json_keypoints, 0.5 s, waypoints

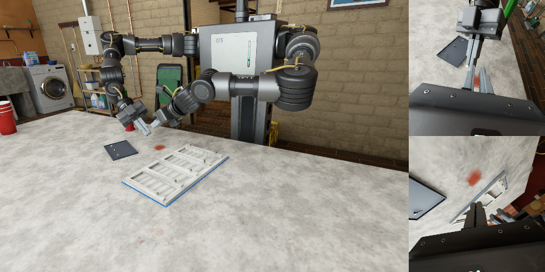R 515 -170 75, 0 74 -67, -83 38 41, 2. L 500 -128 111, 0 -83 -56, -100 0 0, 11. Base. Camera 1031 457 388, -75 -52 -40, -56 83 -3
{"right": {"points": [514.0, -259.2, 155.4, 523.6, -174.0, 70.7, 505.5, -165.8, 79.7]}, "left": {"points": [499.8, -28.6, 179.0, 484.3, -127.8, 111.5, 515.4, -127.8, 111.5]}, "base": [0.0, 0.0, 0.000]}

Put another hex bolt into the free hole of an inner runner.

{"right": {"points": [500.4, -256.6, 150.3, 510.7, -158.1, 81.7, 490.7, -158.0, 81.7]}, "left": {"points": [500.2, -28.7, 179.2, 484.7, -127.9, 111.7, 515.8, -127.8, 111.7]}}
